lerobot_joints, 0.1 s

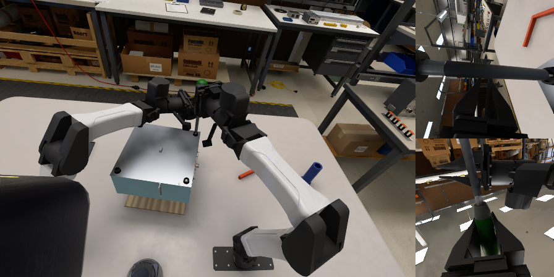R joints 26 -21 113 2 90 -1, 431 -122 1105, 90 43 -6, -43 90 -1, 29. L joints 35 36 72 -6 58 80, 493 -159 1013, 38 -91 -17, -1 18 -98, 14. Camera -126 -86 1497, 70 -11 -71, -4 -99 12
{"right_j1.pos": 25.8, "right_j2.pos": -21.5, "right_j3.pos": 113.1, "right_j4.pos": 1.6, "right_j5.pos": 90.3, "right_j6.pos": -0.6, "right_grip.pos": 39, "left_j1.pos": 35.2, "left_j2.pos": 36.2, "left_j3.pos": 71.7, "left_j4.pos": -6.1, "left_j5.pos": 58.4, "left_j6.pos": 80.2, "left_grip.pos": 19}

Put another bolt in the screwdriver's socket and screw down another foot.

{"right_j1.pos": 25.8, "right_j2.pos": -20.4, "right_j3.pos": 111.7, "right_j4.pos": 3.8, "right_j5.pos": 90.2, "right_j6.pos": -0.6, "right_grip.pos": 26, "left_j1.pos": 35.2, "left_j2.pos": 36.2, "left_j3.pos": 71.8, "left_j4.pos": -6.1, "left_j5.pos": 58.4, "left_j6.pos": 80.2, "left_grip.pos": 19}
